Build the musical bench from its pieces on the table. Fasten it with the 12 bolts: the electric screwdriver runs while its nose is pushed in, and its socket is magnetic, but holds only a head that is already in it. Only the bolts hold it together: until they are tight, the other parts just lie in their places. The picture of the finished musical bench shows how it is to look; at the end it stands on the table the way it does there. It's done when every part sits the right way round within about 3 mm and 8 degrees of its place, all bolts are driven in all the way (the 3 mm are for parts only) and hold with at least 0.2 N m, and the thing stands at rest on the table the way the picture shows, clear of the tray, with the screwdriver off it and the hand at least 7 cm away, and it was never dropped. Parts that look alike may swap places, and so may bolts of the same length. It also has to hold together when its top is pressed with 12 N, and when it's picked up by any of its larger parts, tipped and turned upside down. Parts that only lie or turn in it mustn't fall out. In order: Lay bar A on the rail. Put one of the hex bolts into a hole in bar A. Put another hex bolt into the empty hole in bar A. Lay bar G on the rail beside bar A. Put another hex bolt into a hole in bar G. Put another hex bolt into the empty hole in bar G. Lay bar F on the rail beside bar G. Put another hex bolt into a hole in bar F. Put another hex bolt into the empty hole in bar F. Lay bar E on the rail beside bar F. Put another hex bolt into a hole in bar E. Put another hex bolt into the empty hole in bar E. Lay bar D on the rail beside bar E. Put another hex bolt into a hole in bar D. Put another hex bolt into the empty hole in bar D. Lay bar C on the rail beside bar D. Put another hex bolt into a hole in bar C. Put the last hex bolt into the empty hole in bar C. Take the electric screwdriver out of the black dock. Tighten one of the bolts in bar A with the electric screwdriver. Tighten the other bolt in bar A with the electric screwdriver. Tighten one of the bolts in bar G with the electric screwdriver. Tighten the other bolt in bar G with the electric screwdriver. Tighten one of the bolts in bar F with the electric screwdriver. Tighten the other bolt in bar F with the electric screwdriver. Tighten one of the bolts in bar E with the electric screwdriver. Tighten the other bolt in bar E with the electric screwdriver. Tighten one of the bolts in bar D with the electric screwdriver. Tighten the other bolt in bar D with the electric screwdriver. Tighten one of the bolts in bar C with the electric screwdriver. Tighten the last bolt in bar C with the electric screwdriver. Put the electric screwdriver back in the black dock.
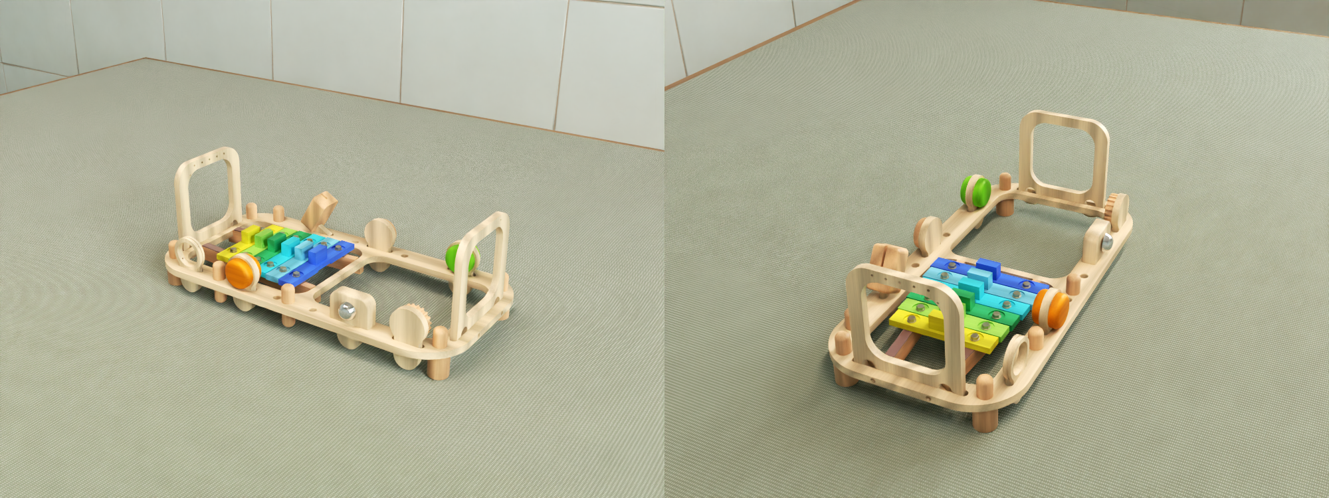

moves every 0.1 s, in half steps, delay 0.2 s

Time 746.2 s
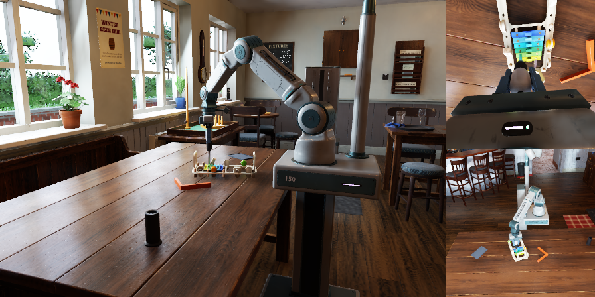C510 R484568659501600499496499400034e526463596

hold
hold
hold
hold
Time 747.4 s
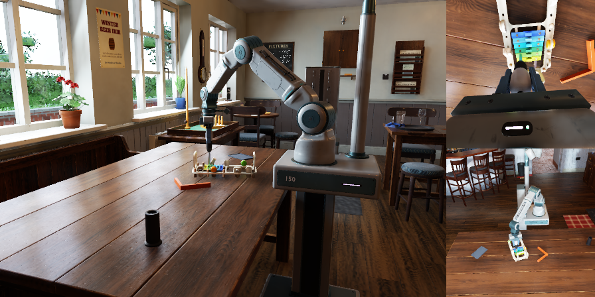C510 R484569659500600499496499400034e526463596

hold
hold
hold
R503508499
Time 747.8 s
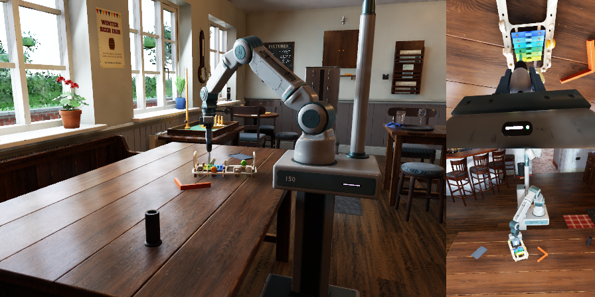C510 R484569659500600499496499400034e526463596

R503510499
hold
hold
hold
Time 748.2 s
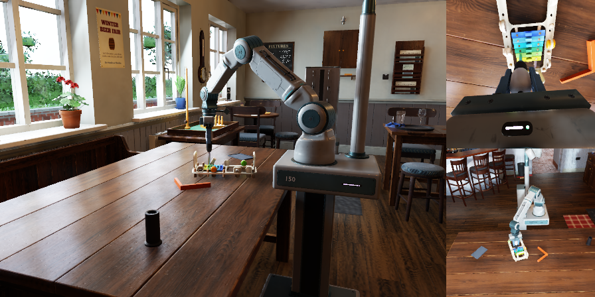C510 R484569658500600499496499400034e526463596

hold
hold
hold
hold
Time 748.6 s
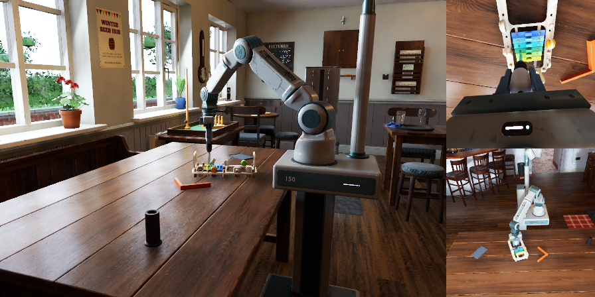C510 R484569658500600499496499400034e526463596

hold
hold
hold
R500504500
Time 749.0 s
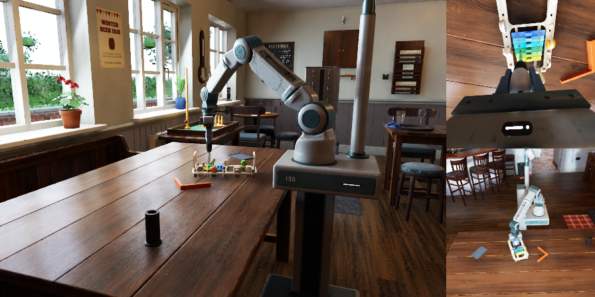C510 R484569658500600499496499400034e526463596

R500498500
R501496498501500498500
R501498496504500500500
R502498490511500500500
R500498483518500498500
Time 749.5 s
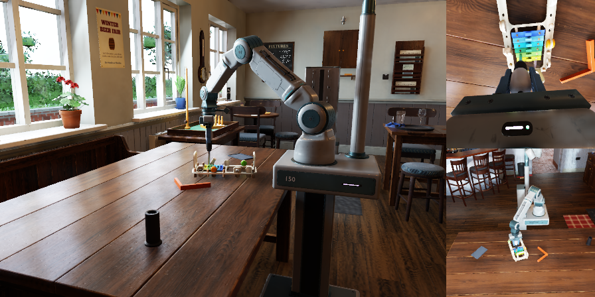C510 R484568658501600500496500400034e526462595

R497500473527500497500
R496502466533500498500
R497506463536500497500
R497508463535500498500
